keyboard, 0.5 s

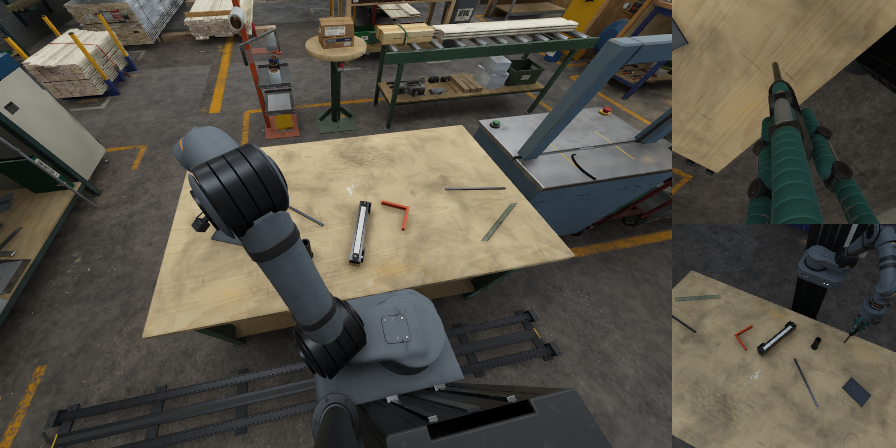R -255 575 350, 0 100 -1, 99 1 17, 32. Base. Camera 859, 0 83 56, 100 0 0

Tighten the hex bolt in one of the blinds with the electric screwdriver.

> x32 B 0 -86 0.0
